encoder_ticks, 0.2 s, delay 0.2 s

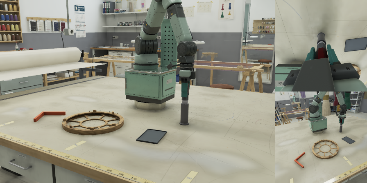R joints -52 34 10 122 -13 25 -31, 201 316 159, -1 0 -100, 98 21 -1, 41. Camera 1460 827 465, -83 -52 -22, -53 85 0
1459,2439,2159,3436,1905,2333,1698,41

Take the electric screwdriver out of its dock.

1456,2449,2154,3436,1901,2320,1701,41
